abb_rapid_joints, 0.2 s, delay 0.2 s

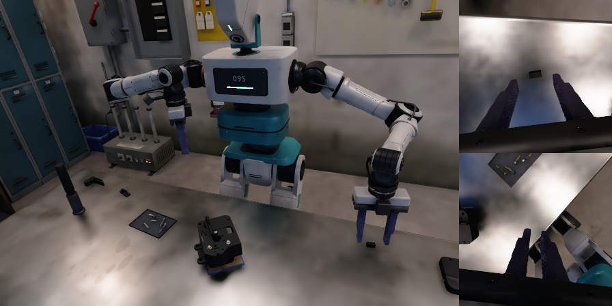R joints 89 41 -73 125 -81 103 -36, 340 -141 237, 0 1 -100, -85 -52 -1, 18. L joints -3 67 0 104 -114 91 25, 362 480 41, 1 1 -100, -21 98 1, 60. Torso joints 356. Base. Camera 1071 412 703, -78 -40 -48, -41 91 -9
T_ROB_R: MoveAbsJ [88.8,41.3,-72.7,125.5,-81.0,103.4,-36.2], vmax, fine, tool0;
T_ROB_R: g_MoveTo 17.6;
T_ROB_L: MoveAbsJ [-3.5,66.9,-0.1,103.7,-113.6,91.3,24.7], vmax, fine, tool0;
T_ROB_L: g_MoveTo 60.4;
Set_torso [355.8];
Set_base [0.0,0.0,0.0];

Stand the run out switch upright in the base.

T_ROB_L: MoveAbsJ [-4.4,65.2,-2.1,102.5,-116.4,88.1,24.4], vmax, fine, tool0;
